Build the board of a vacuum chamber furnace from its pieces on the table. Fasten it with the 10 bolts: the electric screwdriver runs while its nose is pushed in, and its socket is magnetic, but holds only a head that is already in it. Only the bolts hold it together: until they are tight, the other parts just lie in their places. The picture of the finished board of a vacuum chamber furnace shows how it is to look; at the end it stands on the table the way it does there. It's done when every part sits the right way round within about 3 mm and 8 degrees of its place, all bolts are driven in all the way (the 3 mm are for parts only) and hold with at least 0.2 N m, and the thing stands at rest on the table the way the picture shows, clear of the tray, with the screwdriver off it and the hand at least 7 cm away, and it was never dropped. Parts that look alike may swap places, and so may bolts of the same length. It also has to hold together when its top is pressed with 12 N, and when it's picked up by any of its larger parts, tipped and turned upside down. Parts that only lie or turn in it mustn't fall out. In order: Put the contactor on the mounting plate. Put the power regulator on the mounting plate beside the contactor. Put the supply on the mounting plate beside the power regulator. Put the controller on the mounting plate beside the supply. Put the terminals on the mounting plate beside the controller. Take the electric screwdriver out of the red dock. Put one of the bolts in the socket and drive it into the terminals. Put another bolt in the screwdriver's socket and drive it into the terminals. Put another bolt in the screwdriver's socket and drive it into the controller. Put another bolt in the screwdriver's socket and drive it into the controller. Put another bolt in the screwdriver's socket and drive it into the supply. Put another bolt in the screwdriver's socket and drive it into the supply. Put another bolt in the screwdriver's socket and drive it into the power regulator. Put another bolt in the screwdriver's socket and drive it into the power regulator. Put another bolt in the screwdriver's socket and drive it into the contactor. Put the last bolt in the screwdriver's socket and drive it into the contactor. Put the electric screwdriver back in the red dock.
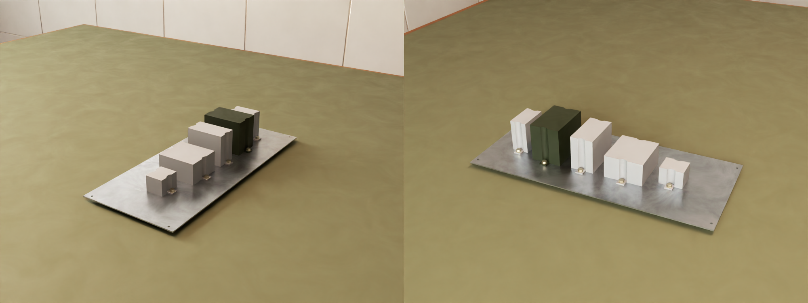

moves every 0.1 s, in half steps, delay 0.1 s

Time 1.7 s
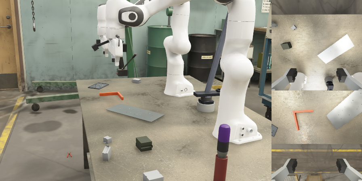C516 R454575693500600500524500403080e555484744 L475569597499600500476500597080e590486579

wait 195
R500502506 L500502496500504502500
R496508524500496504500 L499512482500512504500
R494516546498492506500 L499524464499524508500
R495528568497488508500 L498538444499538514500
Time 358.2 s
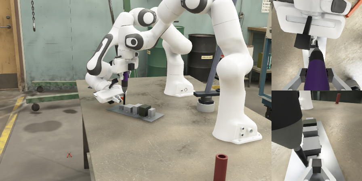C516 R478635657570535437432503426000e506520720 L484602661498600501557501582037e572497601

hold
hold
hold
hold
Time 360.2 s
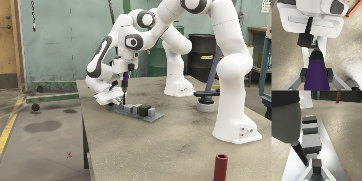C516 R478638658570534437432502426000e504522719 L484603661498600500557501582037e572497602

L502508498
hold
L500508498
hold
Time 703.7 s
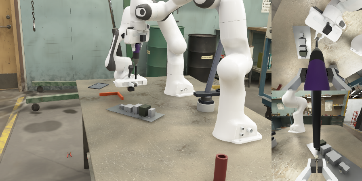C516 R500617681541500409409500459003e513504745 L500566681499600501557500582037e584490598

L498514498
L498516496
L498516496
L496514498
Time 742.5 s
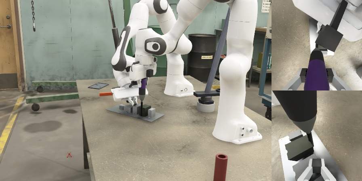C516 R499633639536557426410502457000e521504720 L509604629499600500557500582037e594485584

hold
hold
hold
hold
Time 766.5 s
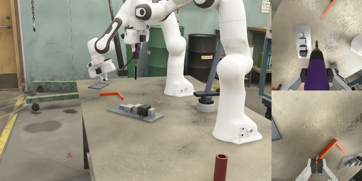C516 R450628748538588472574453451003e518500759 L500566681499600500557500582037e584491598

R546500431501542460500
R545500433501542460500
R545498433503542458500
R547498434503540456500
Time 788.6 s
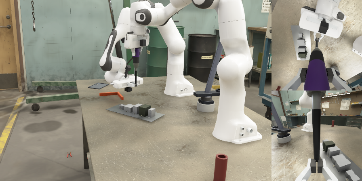C516 R500617681563500422422500437003e508508749 L500572681499600500557500582037e583491598

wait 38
R500498500500500500506
hold
hold
hold
hold
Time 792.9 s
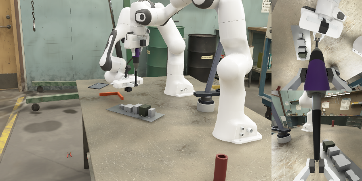C516 R500617681563500422422500437008e508508749 L500572681499600500557500582037e583491598

R496498506 L500492500
R489498513 L500482500
R482500519 L500472500
R484502519 L500468500
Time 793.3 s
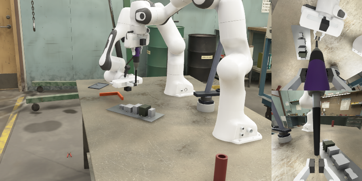C516 R498617684563500422422500437008e508508750 L501568681499600500557500582037e583491598

R489502515 L500474502
hold
hold
hold
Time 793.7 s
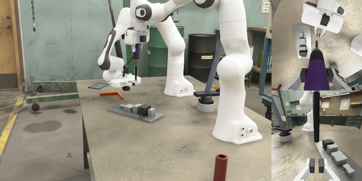C516 R497617685563500422422500437008e507508751 L501566681499600500557500582037e584490598

hold
hold
hold
hold
hold
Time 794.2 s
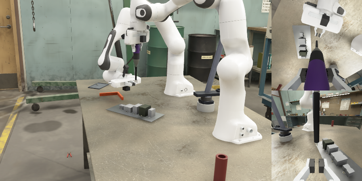C516 R497617685563500422422500437008e507508751 L501566681499600500557500582037e584491598

hold
hold
hold
hold
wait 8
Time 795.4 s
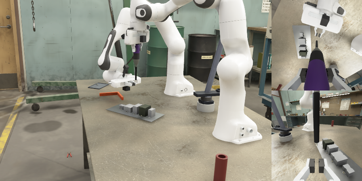C516 R497617685563500422422500437008e507508751 L501566681499600500557500582037e584490598

hold
hold
hold
hold
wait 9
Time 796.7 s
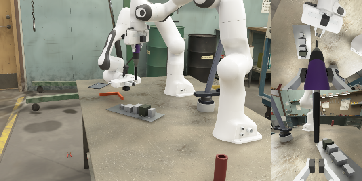C516 R497617685563500422422500437008e507508751 L501566681499600500557500582037e584490598

hold
hold
hold
hold
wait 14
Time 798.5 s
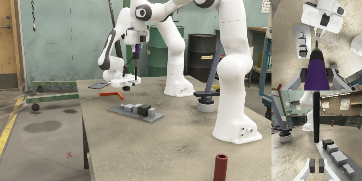C516 R497617685563500422422500437008e507508751 L501566681499600500557500582037e584490598

hold
hold
hold
hold
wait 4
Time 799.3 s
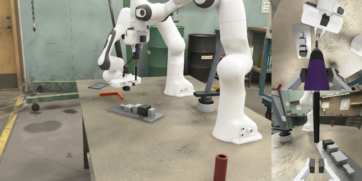C516 R497617685563500422422500437008e507508751 L501566681499600500557500582037e584490598

hold
hold
hold
hold
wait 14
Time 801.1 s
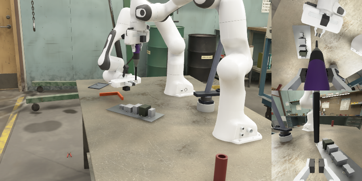C516 R497617685563500422422500437008e507508751 L501566681499600500557500582037e584490598

hold
hold
hold
hold
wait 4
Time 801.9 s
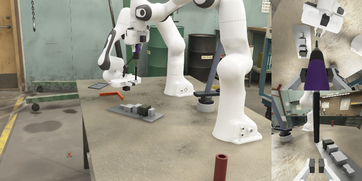C516 R497617685563500422422500437008e507508751 L501566681499600500557500582037e584490598

hold
hold
hold
hold
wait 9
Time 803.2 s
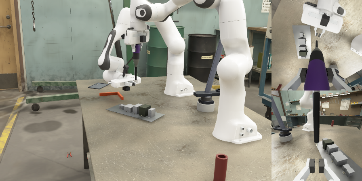C516 R497617685563500422422500437008e507508751 L501566681499600500557500582037e584490598

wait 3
L500498498
R496502502 L507506487
R492506501502502502492 L514514471
R493510487508504507500 L526526450
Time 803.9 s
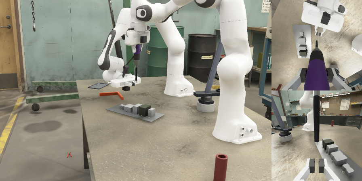C516 R496617686563501422422500437008e507509751 L502568678499600500557500582037e586489596

R499512468515506511500 L535534433
R509514442521510514500 L540542419
R514518423527514518500 L543546413
R519520413532514521500 L545546415
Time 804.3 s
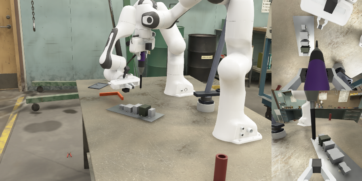C516 R497621674556518419418501443000e512504744 L510578662499600501557500582037e596485588

R521520411534514521500 L542544419
R525518412534516521500 L538546429
R529516416533516519500 L531548440
R526518428529512516500 L519548459
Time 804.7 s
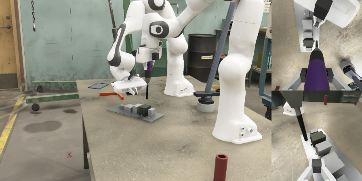C516 R503625653542547423412502453000e522498733 L519590645499600501557500582037e604484582

R521522441525510512500 L510546479
R511520461517508509500 L505540492
R506516480 L502530498
R500510494504502502500 L502516500
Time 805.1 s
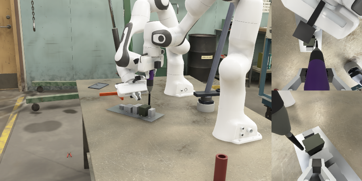C516 R505629646537557426410502457000e523499727 L520597643499600500557500582037e601484583

hold
R500498498
hold
hold
hold
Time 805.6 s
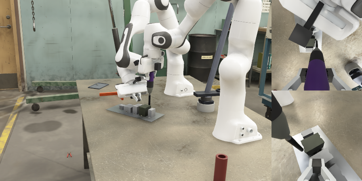C516 R505630646536557427409502458000e524499727 L520598643499600500557500582037e601484584

hold
hold
hold
hold
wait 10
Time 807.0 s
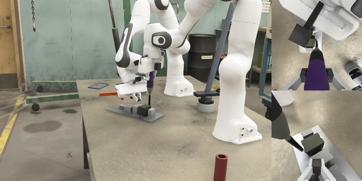C516 R505629646536557427409502458000e524499727 L520598643499600500557500582037e601484584

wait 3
L498498498
L496500496
L494502494
L494504494
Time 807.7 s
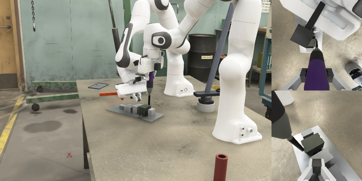C516 R505629646536557427409502458000e524499727 L519599642499600500557500582037e600484584

L496506496
L498506498
L500504498
L500504498
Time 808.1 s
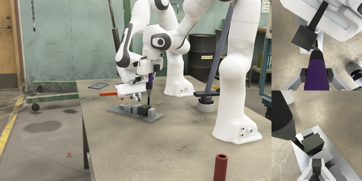C516 R505629646536557427409502458000e524499727 L519600642499600501557500582037e599484584

L500506500
L500506500
L500504500
L502504500498500500500
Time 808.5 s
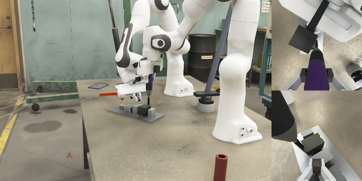C516 R505629646536557427409502458000e524499727 L519601642499600501557500582037e598484585

L502506500
L502504500
L502504500
hold
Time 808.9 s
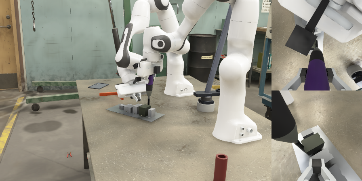C516 R505629646536557427409502458000e524499727 L519602642499600500557501582037e598484585

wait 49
R500502500
R500506500 L500504498
R498510500 L500506498
R498512500 L500508498
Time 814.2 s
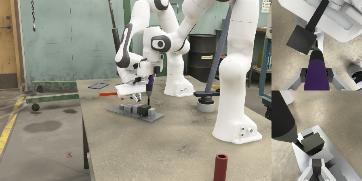C516 R505631646536557426409502458000e523500727 L519603642499600500557500582037e598485585

R500512502
R500510502
R498506500
R500506500
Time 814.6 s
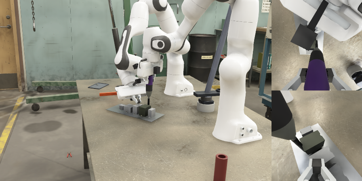C516 R504633646536557426409502458000e521501726 L519603642499600500557500582037e597485585

R500506500 L502506498
R500506500
R502506500
R502508500 L500506500
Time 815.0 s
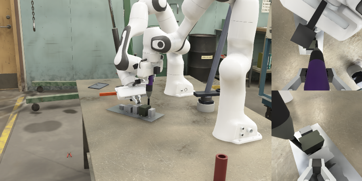C516 R504633646536557426409502458000e520502726 L519603642499600501557500582037e597485585

L502508500
R502508502
hold
L500506498
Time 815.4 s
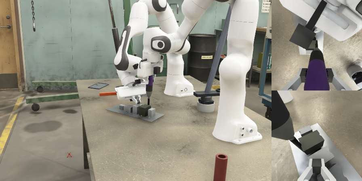C516 R504633646536557426410502457000e520502726 L519603642499600500557501582037e597485585

hold
hold
hold
L500508498
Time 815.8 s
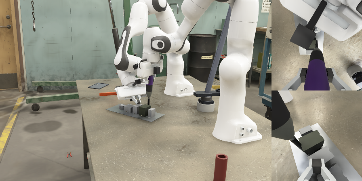C516 R504633646536557426410502457000e520502726 L519603642499600500557500582037e597485585

hold
hold
hold
hold
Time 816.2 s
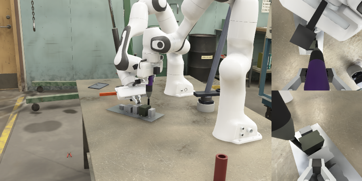C516 R504633646536557426410502457000e520502726 L519603642499600500557500582037e597485586

hold
L500508498
L500506500
hold
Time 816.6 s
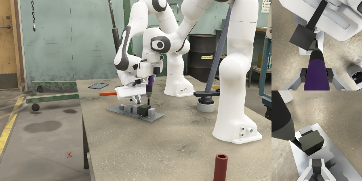C516 R504633646536557426410502458000e520502726 L519604642499600500557500582037e597485586

hold
hold
hold
hold
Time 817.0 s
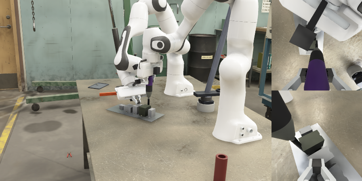C516 R504633646536557426410502458000e520502726 L519604642499600500557500582037e597485586

hold
hold
hold
hold
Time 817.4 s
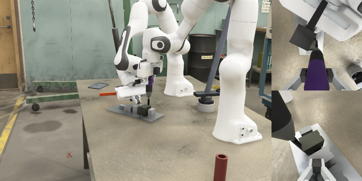C516 R504633646536557426410502457000e520502726 L519604642499600500557500582037e597485586

hold
hold
hold
L502506498
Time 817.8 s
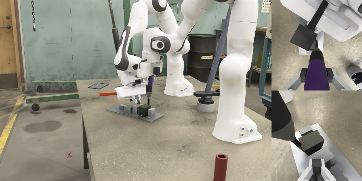C516 R504633646536557426410502458000e520502726 L518604642499600500557500582037e597485586

L502508498
hold
L502508498
hold
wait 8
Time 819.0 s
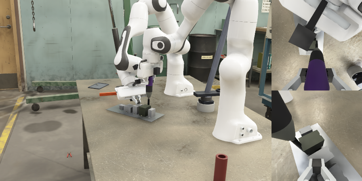C516 R504633646536557426410502458000e520502726 L519604642499600500557500582037e597485586

hold
hold
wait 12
L500504498
L502496498
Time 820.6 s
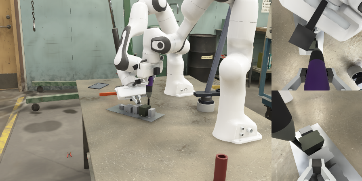C516 R504633646536557426410502458000e520502726 L519604642499600500557500582037e597485586

L502488498
L502482498
L500472498
L500466500
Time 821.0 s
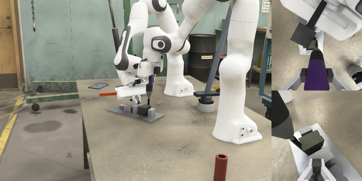C516 R504633646536557426410502457000e520502726 L519600642499600501557500582037e599484584

L500466500
R502500502 L500460502
R502494504 L502458502
R495490510 L502460504
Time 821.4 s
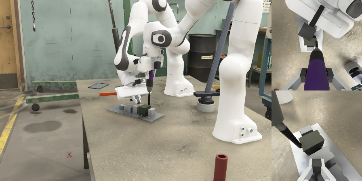C516 R504633646536557426409502458000e521501726 L519594642499600500557500582037e604484582

R486490525502496502500 L500470504
R474490546506492504500 L500484502
R465492563510490505500 L500494500
R458496579514486505500
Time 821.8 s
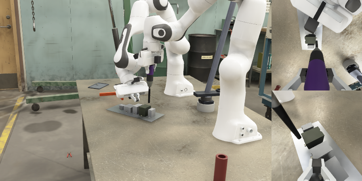C516 R500631655538561431412502453000e524498730 L519589643499600500557501582037e606483581

R451502586515484507500
R447504588515482509500
R449506588515482511500
R449504588515482511500
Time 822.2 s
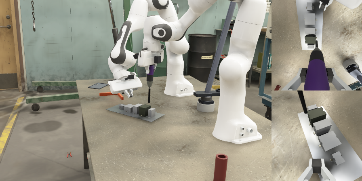C516 R490631672542570442417502444000e524497735 L519589643499600500557501582037e606483581

R449504588515482511500
R449506588515482511500
R449506590515482513500
R449504590513482513500
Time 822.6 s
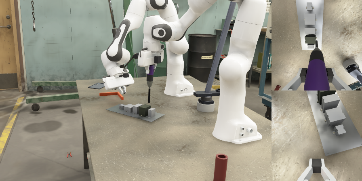C516 R478632694542580457427502432000e524496739 L519589643499600500557501582037e606483581

R451504590513482513500
R451506592513482513500
R450506594513482515500
R448506596513484515500
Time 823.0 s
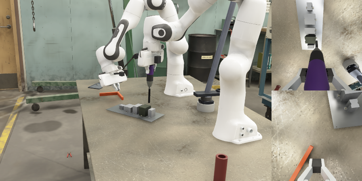C516 R469633712540586468435502424000e522497742 L519589643499600500557501582037e606483581

R448506594513484515500
R449506592511482515500
R449504590511482517500
R451504592511482517500
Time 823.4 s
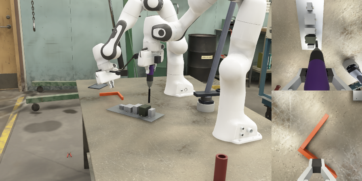C516 R458634732533592480445502416000e520498746 L519589643499600500557501582037e606483581

R453504593511482517500
R453504593511482517500
R451502590509482517514
R449504590509482517512
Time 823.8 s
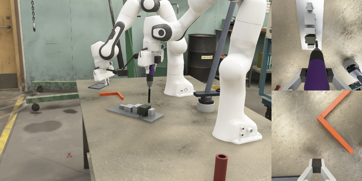C516 R447635755522597492459502409000e517500750 L519589643499600500557501582037e606483581

R451508592509484519500
R453508591507484519500
R453506593507482519500
R449504590507482519500
